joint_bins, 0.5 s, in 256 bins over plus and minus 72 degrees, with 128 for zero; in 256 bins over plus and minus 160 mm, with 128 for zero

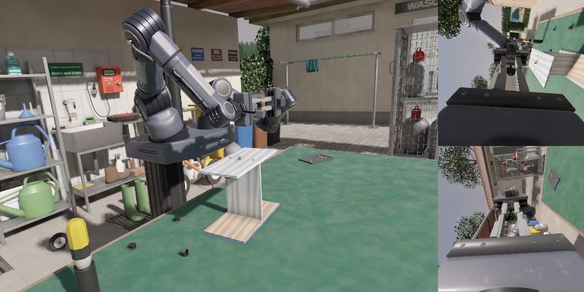R joints 25 44 21 116 66 62 -62, 402 -10 335, -1 100 0, 0 0 -100, 27. L joints 63 107 95 116 127 -50 -144, 403 16 335, 1 -100 0, 0 0 -100, 19. Torso joints 595. Base. Camera 929 -908 436, -61 76 -23, 79 61 -7

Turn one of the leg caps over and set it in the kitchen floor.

127 128 128 128 129 127 128 0 128 128 128 128 128 128 128 0 128 128 128 128
